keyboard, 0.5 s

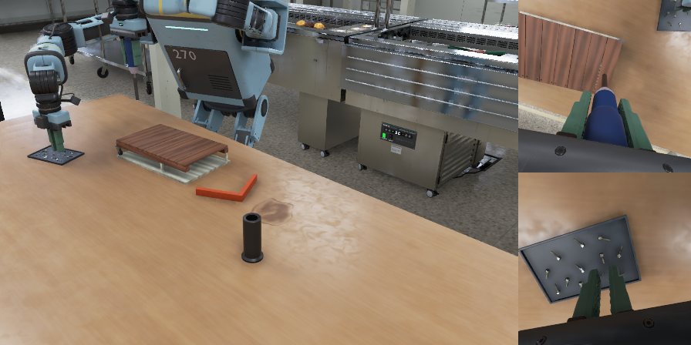R -630 580 1358, 0 100 0, 87 0 -49, 12. L -379 322 1412, 0 100 0, -80 0 60, 34. Base. Camera 619, 0 44 90, 100 0 0

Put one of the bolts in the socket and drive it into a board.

R> d3 f11 w3 q3 L> x14
